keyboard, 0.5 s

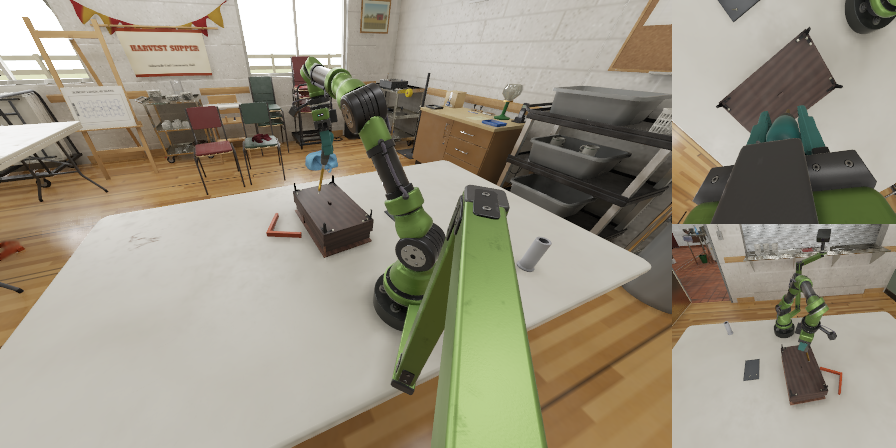R -24 259 751, 19 97 -15, -2 -15 -99, 39. Camera 561, 0 60 80, 100 0 0

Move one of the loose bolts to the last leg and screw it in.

> a8 f8 s105 i4 q7 l5 x10
